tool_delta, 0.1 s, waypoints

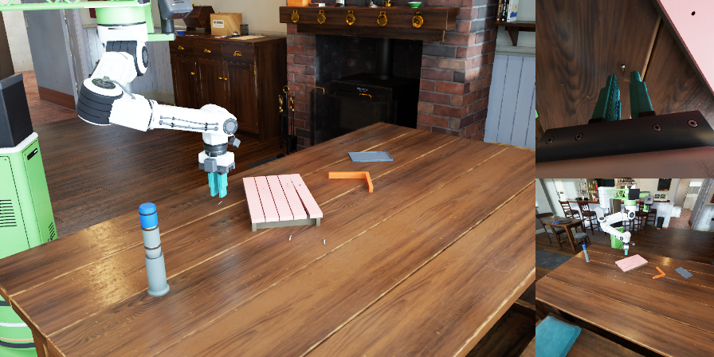R -165 583 1399, 0 100 0, 91 0 -42, 18. Base. Camera 625, -1 36 93, 100 3 0

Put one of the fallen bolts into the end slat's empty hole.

R501500502500500500492 B500500500
